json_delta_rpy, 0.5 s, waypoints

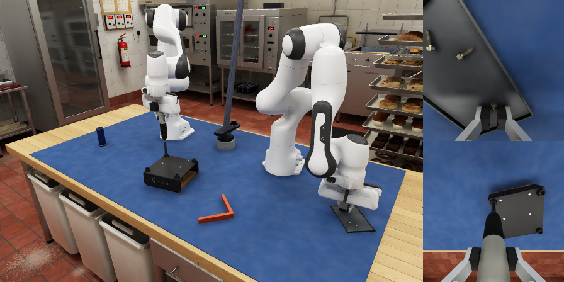R 372 -84 263, 1 0 -100, 0 100 0, 30. L 225 700 16, 0 0 -100, 12 -99 0, 9. Camera 1257 891 717, -72 -57 -40, -61 79 -3

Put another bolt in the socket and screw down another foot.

{"right": {"position": {"x": -0.8, "y": -1.0, "z": -4.1}, "rotation": {"roll": -0.7, "pitch": 0.2, "yaw": -0.1}, "grip": 0.00}, "left": {"position": {"x": 0.0, "y": 0.4, "z": -0.2}, "grip": 0.00}}
